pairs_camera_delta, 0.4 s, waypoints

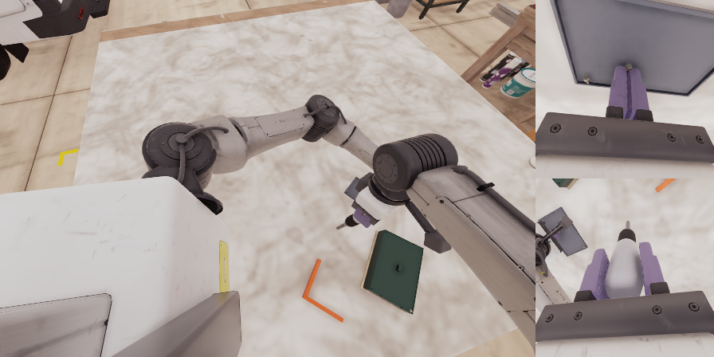R 228 78 400, 11 58 80, -83 50 -25, 34. L 431 56 720, 10 33 94, -72 -63 30, 2. Base. Camera 1457, 0 -42 -91

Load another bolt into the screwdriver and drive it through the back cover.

R: position x=+0 y=-1 z=-2 rotation rx=+0.1 ry=-0.3 rz=-0.4 grip=-21 | L: position x=-2 y=+8 z=-3 rotation rx=-4.2 ry=-3.7 rz=+1.7 grip=+2 | base forward=+0 left=+0 turn_left=+0.0
